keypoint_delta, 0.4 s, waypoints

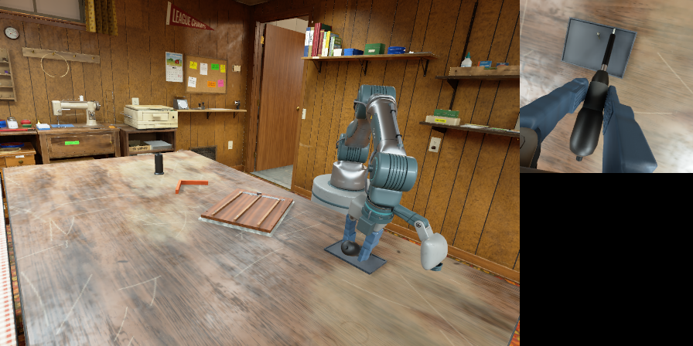R 285 387 654, 0 96 29, 64 22 -73, 30. Base. Camera 1213, 2 28 96, 100 -7 0

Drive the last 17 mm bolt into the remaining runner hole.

R492495496505502493494499506 B500500500
